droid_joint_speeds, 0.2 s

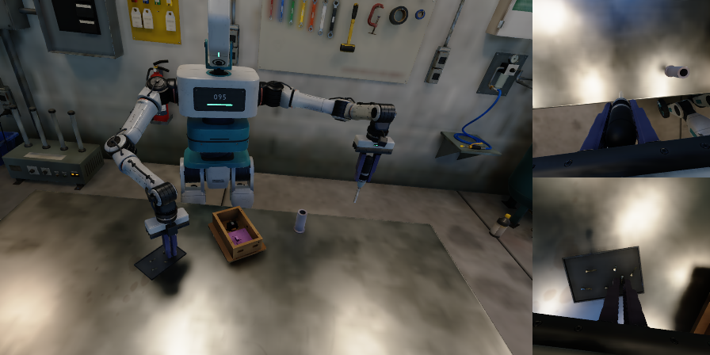R joints 62 25 -68 67 63 -89 11, 558 -192 25, 0 0 -100, -44 90 0, 8. L joints 79 66 -57 74 79 -111 -5, 471 518 259, 0 0 -100, -16 -99 0, 34. Torso joints 365. Base. Camera 1312 -71 855, -80 20 -56, 19 98 9

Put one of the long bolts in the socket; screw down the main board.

[-0.02, -0.03, 0.00, -0.08, -0.02, 0.04, 0.05, 0.93, 0.00, 0.00, 0.00, 0.00, 0.00, 0.00, 0.00, 0.81, 0.000, 0.000, 0.000, 0.00]
